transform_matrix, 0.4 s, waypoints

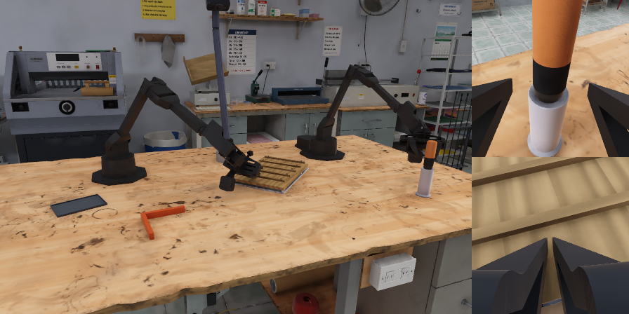R 330 -4 796, -37 65 -67, 87 49 0, 4. L 574 542 891, 77 -54 -35, -57 -82 0, 52. Camera 1417 -471 1230, -90 33 -29, 34 94 1
right matrix: -0.331 0.870 -0.367 0.330 0.582 0.494 0.646 -0.004 0.743 0.000 -0.669 0.796; gripper: 0.004
left matrix: 0.286 -0.571 0.769 0.574 -0.194 -0.821 -0.537 0.542 0.938 0.005 -0.345 0.891; gripper: 0.052

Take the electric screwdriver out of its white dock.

right matrix: -0.331 0.870 -0.366 0.330 0.582 0.494 0.646 -0.005 0.743 0.001 -0.669 0.796
left matrix: 0.286 -0.576 0.766 0.603 -0.194 -0.817 -0.542 0.521 0.938 0.007 -0.346 0.889; gripper: 0.045
